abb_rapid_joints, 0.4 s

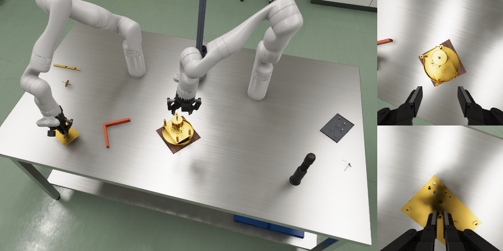R joints -23 44 -6 90 6 46 31, 547 -506 60, 0 0 -100, 28 -96 0, 9. L joints 0 34 -53 94 21 60 103, 416 30 212, -5 -17 -98, -35 93 -14, 60. Camera 1139 257 1235, -54 -15 -83, -25 97 -1
T_ROB_R: MoveAbsJ [-23.4,44.4,-5.8,90.2,5.9,45.6,31.3], vmax, fine, tool0;
T_ROB_R: g_MoveTo 9.1;
T_ROB_L: MoveAbsJ [0.3,34.5,-53.1,93.6,21.0,60.5,103.3], vmax, fine, tool0;
T_ROB_L: g_MoveTo 59.9;

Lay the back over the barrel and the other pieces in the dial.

T_ROB_R: MoveAbsJ [-21.4,40.8,-10.0,95.7,9.7,44.3,38.9], vmax, fine, tool0;
T_ROB_R: g_MoveTo 0.0;
T_ROB_L: MoveAbsJ [-2.2,32.0,-51.3,94.1,14.6,59.1,93.6], vmax, fine, tool0;
T_ROB_L: g_MoveTo 59.3;
